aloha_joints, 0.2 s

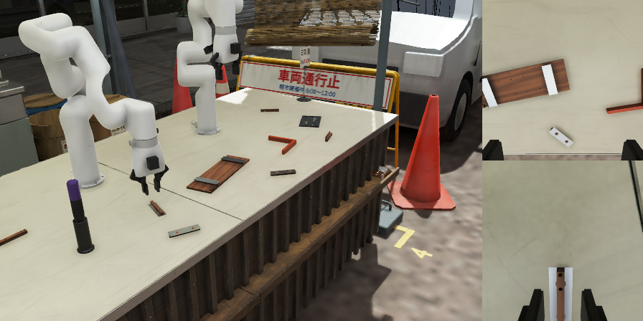R joints 41 -10 -37 155 -10 34 -148, 395 -299 71, -1 0 -100, 33 94 0, 31. L joints 50 -25 -15 120 -6 84 -143, 363 148 351, 0 0 -100, 0 100 0, 89. Camera 1492 -1143 757, -58 70 -41, 78 63 -3
[0.872, -0.439, -0.255, 2.098, -0.109, 1.470, -2.491, 1.00, 0.715, -0.166, -0.649, 2.704, -0.180, 0.586, -2.578, 0.35]

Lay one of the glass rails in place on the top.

[0.872, -0.439, -0.256, 2.097, -0.108, 1.471, -2.491, 1.00, 0.723, -0.124, -0.662, 2.719, -0.152, 0.526, -2.603, 0.35]
